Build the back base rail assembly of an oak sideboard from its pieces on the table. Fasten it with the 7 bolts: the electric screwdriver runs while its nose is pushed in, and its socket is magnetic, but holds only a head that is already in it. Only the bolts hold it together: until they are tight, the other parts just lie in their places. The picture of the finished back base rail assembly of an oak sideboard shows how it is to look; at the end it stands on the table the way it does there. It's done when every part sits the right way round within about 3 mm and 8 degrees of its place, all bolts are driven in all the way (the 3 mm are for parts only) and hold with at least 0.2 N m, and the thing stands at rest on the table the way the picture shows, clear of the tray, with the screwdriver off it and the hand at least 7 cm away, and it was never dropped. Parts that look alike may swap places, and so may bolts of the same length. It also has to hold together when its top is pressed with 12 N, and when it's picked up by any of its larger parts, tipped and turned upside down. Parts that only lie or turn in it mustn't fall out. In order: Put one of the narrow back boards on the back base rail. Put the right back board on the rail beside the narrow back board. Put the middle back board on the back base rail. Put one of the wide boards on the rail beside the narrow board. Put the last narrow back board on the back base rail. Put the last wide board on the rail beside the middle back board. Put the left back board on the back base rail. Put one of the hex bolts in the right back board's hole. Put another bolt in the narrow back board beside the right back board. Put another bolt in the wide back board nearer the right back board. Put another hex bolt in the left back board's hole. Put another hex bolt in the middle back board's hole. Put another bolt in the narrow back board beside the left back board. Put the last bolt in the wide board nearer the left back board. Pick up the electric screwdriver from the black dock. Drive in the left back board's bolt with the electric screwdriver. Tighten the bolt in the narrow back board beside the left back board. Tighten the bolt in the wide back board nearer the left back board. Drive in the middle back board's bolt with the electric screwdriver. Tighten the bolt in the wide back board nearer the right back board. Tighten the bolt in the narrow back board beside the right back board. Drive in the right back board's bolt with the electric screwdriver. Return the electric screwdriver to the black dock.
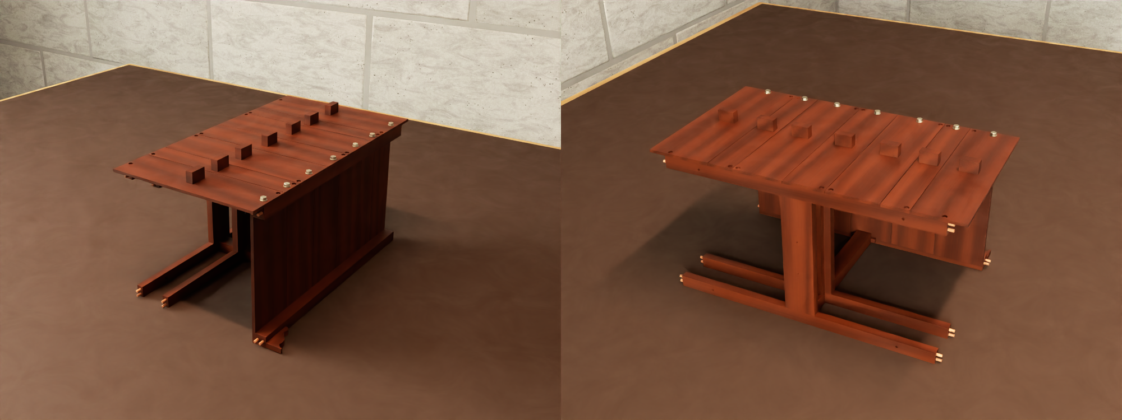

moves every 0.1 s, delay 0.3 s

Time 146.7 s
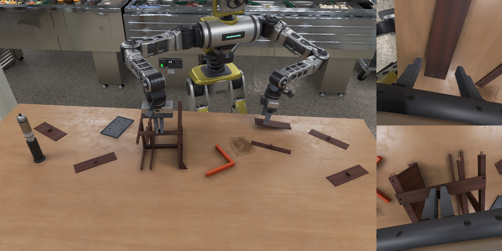C538 R473682475500600500400500498007e442628540 L590713535486599501492500400065e655657579

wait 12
R500501500
R500499501
R500499500
hold
R500501500
R499503500
hold
hold
hold
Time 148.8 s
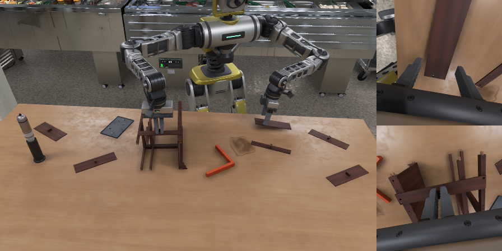C538 R473682475500600500400500498007e442628540 L590713535486599501492500400065e655657579

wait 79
R500502500
hold
hold
hold
hold
R499501500
R499500499
hold
R500501499
R500502500
R500502500
R500502500
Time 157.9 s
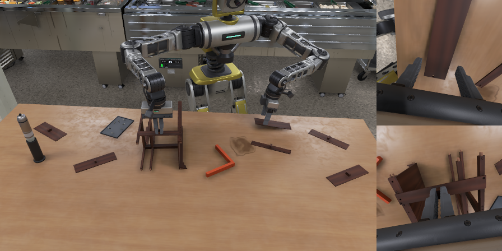C538 R472682475500600500400500498007e442629540 L590713535486599501492500400065e655657579

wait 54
L500501500
L500503500
L500506500
L500509500
L501511500
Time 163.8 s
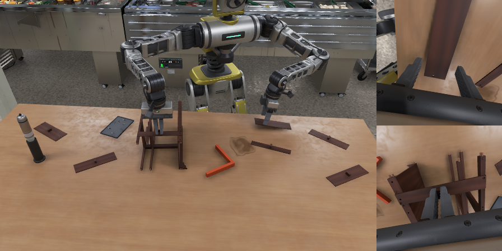C538 R472683475500600500400500498007e442629540 L590713535486599501492500400065e655657579

L501510500
L500507500
hold
hold
L500500500500501500460
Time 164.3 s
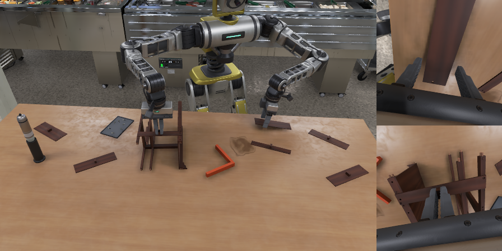C538 R472683475500600500400500498007e442629540 L590718535486599501492500400065e654659580

L500500500500501500460
L500500500500500500460
L500500500500500500490
L500500500500500500490
L500500500500500500490
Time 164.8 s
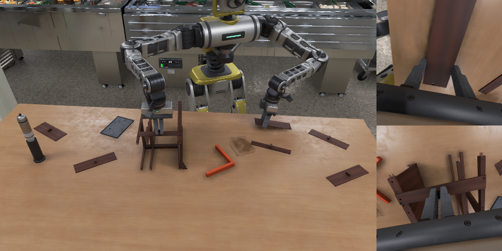C538 R472683475500600500400500498007e442629540 L590718535486599501491500400048e654659580

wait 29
R500501500500500500514 L500496500
L500489499
R500498500 L499483499500498501500
R500490500 L498482501501495502500
R502484501500499499503 L496482501501490504500
R505483502501496498500 L494483501502483506500
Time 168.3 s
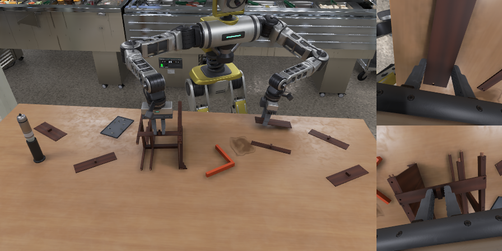C538 R472682475500600500400500498021e442629540 L590714535486599501492500400048e655658579

R510484504501491495500 L491484502503476509500
R519485507501486492500 L488484503505471512500
R527486510501480489500e500496501 L487484503506469513500
R534488513501475486500 L486485503507469513500e507503509
R537489514500472484500 L486485503509469514500
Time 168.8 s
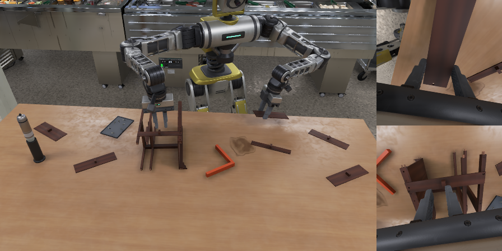C538 R477674477507600502401507486024e442627541 L586704536472596498528506404048e657657583

R538489514498471482500 L487483502510469515500
R539489514497472481500 L487483501512470515500
R538488514495473481500 L487483501513471516500
R537488513493473481500 L487483502515471516500
R537488513492474480500e501501498 L487482502516472516500
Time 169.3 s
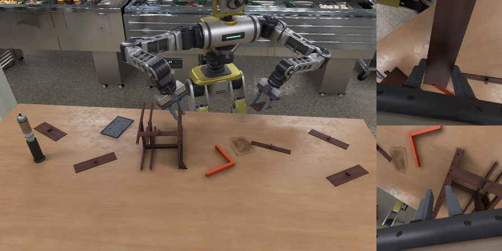C538 R497667484534593511428533439024e443628540 L578696537451587491571534438048e660660588

R538488512490475479500 L487483502517474517500
R537487513488476479500 L487484502518475517500
R536487514487477479500 L488484502519475518500
R536486514486478478500 L488482502520477518500
R536486515485480478500 L489482503521479518500
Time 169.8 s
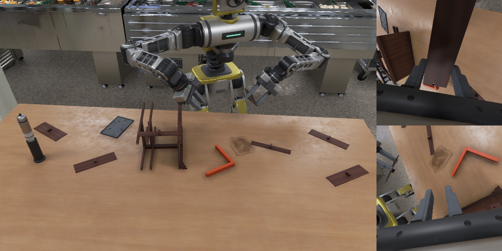C538 R518661492560578519480538410024e443629539 L571686538432572485573568494048e662663593

R535487514485482479500 L489481503522479519500
R531489512486485481500e504504496 L488481503523480519500e503507505
R526492509489489485500 L487482502524482519500
R521496507492493490500 L487482502525484520500
R516500505496497495500 L488481502526485520500
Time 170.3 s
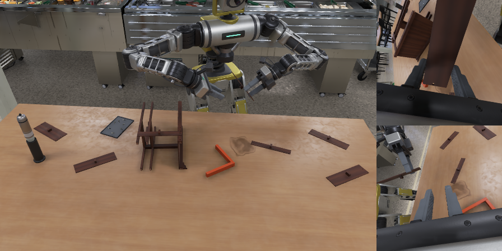C538 R537654499578556527525510404024e445633537 L565676540418553478537579549048e662666598

R510503503499499498500 L488482502526487520500
R506503502 L488482502526488521500
R503502501 L489484500527489521500
R501501500 L490486498527491521500
L491489493527493521500
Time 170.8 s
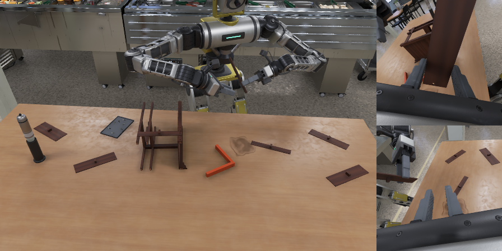C538 R544653502582550528532501405024e447635535 L558666541408530475493550586048e661671600

L492492489528495521500
L493495486528496521500
L493496484528497521500
L493496484528499521500
L493497484528501522500
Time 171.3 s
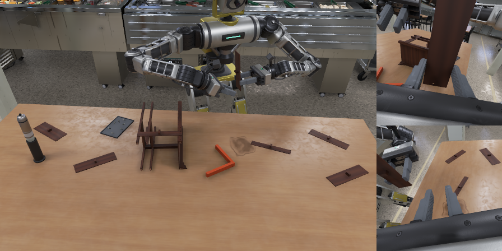C538 R545654502582550528532501405024e447635535 L553661536404506472472492596048e656678600

L494497483528502522500
L494496482528504521500
L494496482527506521500
L494496482526507521500
L495496482526508521500
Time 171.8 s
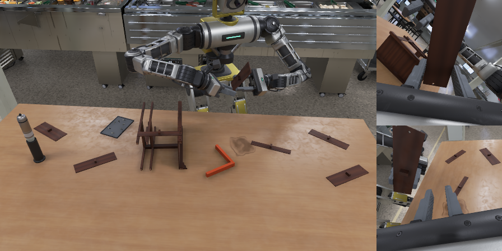C538 R545654502582550528532501405024e447635535 L550659527406481472490436576048e644688598

L495496483526510521500
L495497484524511520500
L496498486520510517500
L497499490515508513500
L498499493510505509500
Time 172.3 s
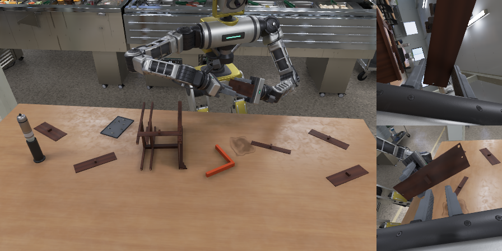C538 R545654502582550528532501405024e447635535 L547656517413458473532412535048e630695593

L498499496506503505500
hold
hold
hold
hold
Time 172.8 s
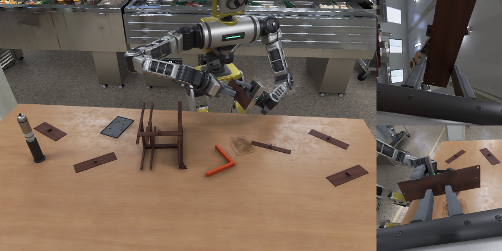C538 R545654502582550528532501405024e447635535 L546656514418450473547413516048e625696592

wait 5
R501501500
R503502502
R506503503500501499500
R509504503
R509505503
R508504503
R505502501
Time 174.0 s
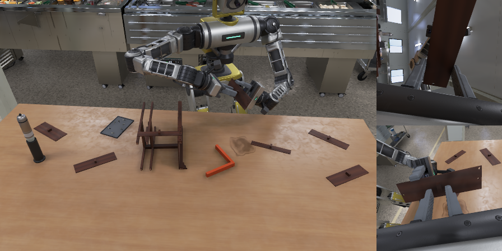C538 R546655503582550527531500405024e448636535 L546656514418450473547413516048e625696592

R502501501
hold
R500500500
R500500500500500500476
R500500500
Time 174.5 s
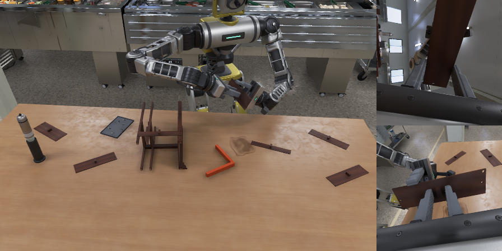C538 R549656504582549527531500405024e448636534 L546656514418450473547413516048e625696592

hold
hold
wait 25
L500500500500500500514
L500500500500500500513
hold
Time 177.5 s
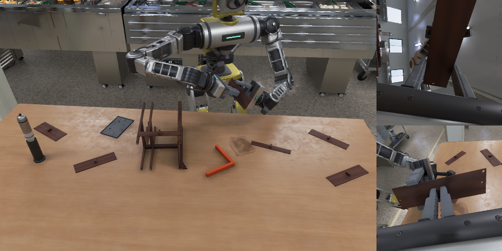C538 R549656504583549527531500405007e448636534 L546656514418450473547413516048e625696592

hold
R499499499 L502501500
R495498498 L506504502
R491496497 L511507503500500499463
R488496495498499501500 L516510503500499496500
R484499493495497503500 L522514501499498491500e527490505
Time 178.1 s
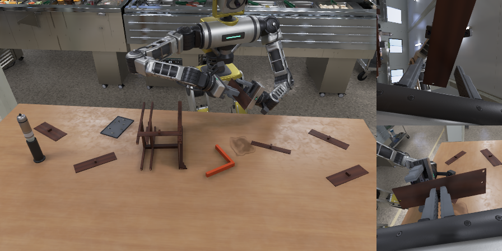C538 R549656504582549527531500405007e448636535 L547656514418450473547413516061e625696592

R476503489490494506500 L529518499498498484500
R469507485485491508500 L536520497497497478500
R462510482481488510500e498493502 L541524496496497473500
R458511479479486512500 L545527496495498469500
R456511477479484513500 L547527495495499468500
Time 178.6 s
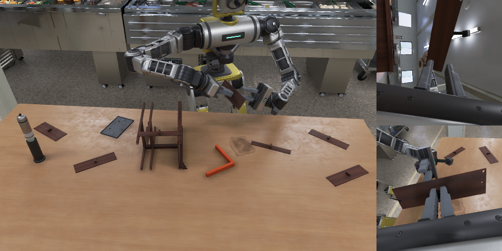C538 R539656499577557527538492408007e447635536 L559664515411465471530407519024e642689596

R455512476480483514500 L548527494495500468500
R454512476481481515500 L549526495495502468500e528462498
R454512476482480515500e503493497 L551526496496504468500
R454511476483480515500 L552525496496505468500e515469496
R454511476484479515500e504493497 L552524497496507468500
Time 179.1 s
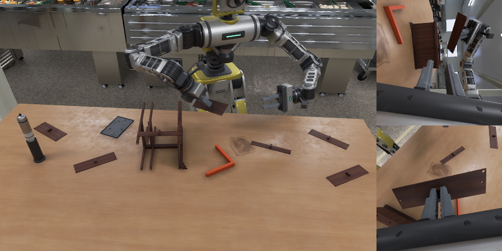C538 R515662487555581519566472431007e447632535 L584678512406517469474408528024e661668597

R453512476486478516500 L553526496498508469500
R454510477488478517500 L553522496498509469500
R455512478490479517500 L552524498500511469500
R460513480491480515500 L552523498501512469500
R469515485493484512500 L553523498502513470500
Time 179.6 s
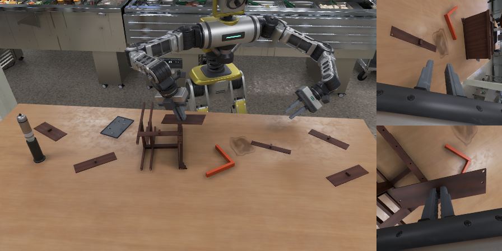C538 R490668474524597509593479471007e449629534 L613692510429566477431439539024e666654594

R479516490496489509500 L554523498503513471500
R489515494498494505500 L553521497504513472500
R497514497 L548519496504513474500
R499510499 L538518497504511480500
R500506500499500500500 L527516498504508485500e492497488
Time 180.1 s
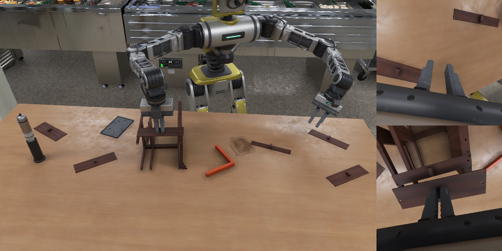C538 R473675466501600501600499501007e450630533 L643704510472596492419481556024e663647585

Re498497502 L514513499502504491500
L506510499500502496500
L501507500500501499500
L499505500
L499502500
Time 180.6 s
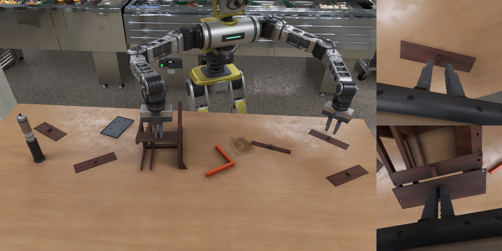C538 R473679465500600500600500502007e449630534 L659712509500600500426500567024e659645580

hold
hold
hold
L500500500
hold
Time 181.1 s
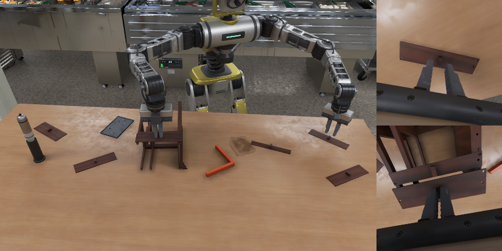C538 R473679465500600500600500502007e449630534 L659714509500600500426500567024e659646580

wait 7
L500501500
L500504500
L500508500
L500512501
L500514501
L499512500
L499508500
L500504500
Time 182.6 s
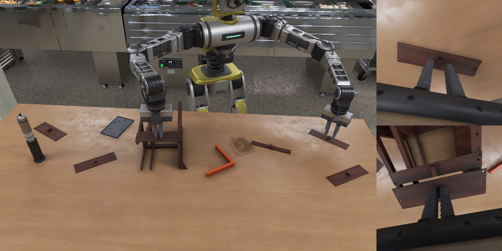C538 R473679465500600500600500502007e449630534 L659718509500600500426500567024e658649580

hold
hold
L499500499500500500476
hold
L500500500
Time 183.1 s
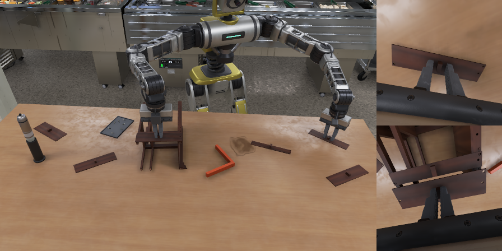C538 R473679465500600500600500502007e449630534 L659721509500600500426500567024e658650579

hold
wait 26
R500502500
R500504500501500500500
R500504500
R500504500
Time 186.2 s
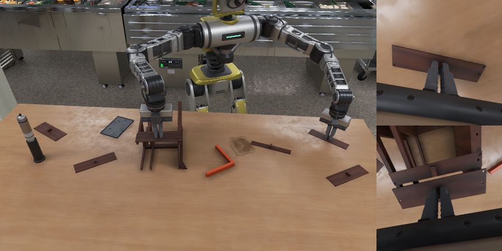C538 R473679465500600500600500502007e449631534 L659721509500600500426500567007e657650579

R500504501
R500504501
R500505500
R499505500
hold
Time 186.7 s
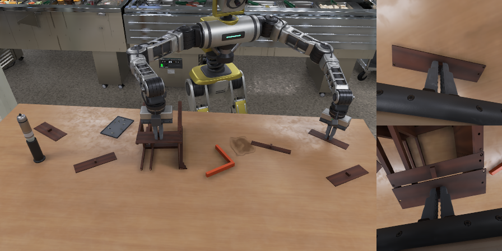C538 R473681466500600500600500502007e449631533 L659721509500600500426500567007e657650579

R500502500
hold
hold
hold
hold
hold
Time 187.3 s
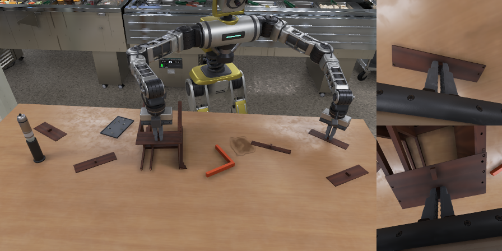C538 R473682466500600500600500502007e449632533 L659721509500600500426500567007e657650579

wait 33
R500501500500500500515
R500501500500500500513 L500495500
L500488500
R500496500 L500483500
R500488500 L500481500
R500484500 L501481500
R499484501500502500503 L501482500
R498485501500505500500 L500486500
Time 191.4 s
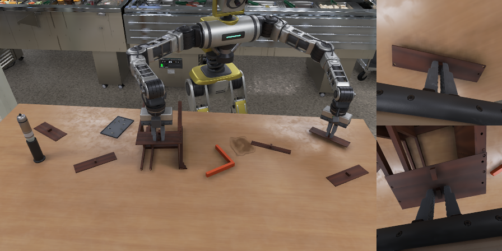C538 R473681466500600501600500502020e449631533 L659716509500600500426500567007e659647580

R497487503500508500500 L500489500
R496490505500511500500 L500493500
R495492506500514500500
R494493506500515500500
R494494507500516500504
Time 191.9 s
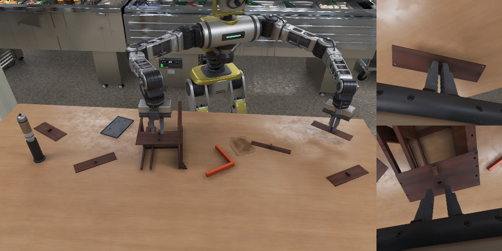C538 R472673467500600500600500493023e448629534 L659707509500600500426500567007e660644581

R493494507500517500500
R494494507500516500500
R494495506500515500497
R496496506500513500500
R497497504500509500500
